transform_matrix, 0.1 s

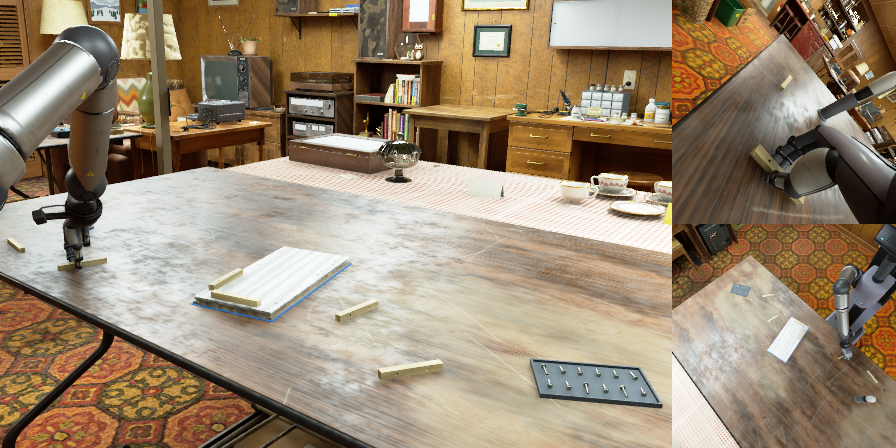R 407 183 13, 0 0 -100, 33 94 0, 7, tips 12 28 104, 20 47 105, 5 47 105, -8 34 50. Base. Camera -221 -957 438, 76 59 -27, 62 -79 1
matrix: -0.944 0.330 0.002 0.407 0.330 0.944 0.002 0.183 -0.001 0.002 -1.000 0.013; gripper: 0.007; thumb: 0.012 0.028 0.104; index: 0.020 0.047 0.105; middle: 0.005 0.047 0.105; ring: -0.008 0.034 0.050
base: 0.000 0.000 0.000

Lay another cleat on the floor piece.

gripper: 0.000; thumb: 0.013 0.039 0.101; index: 0.019 0.041 0.103; middle: 0.004 0.041 0.103; ring: -0.008 0.035 0.048
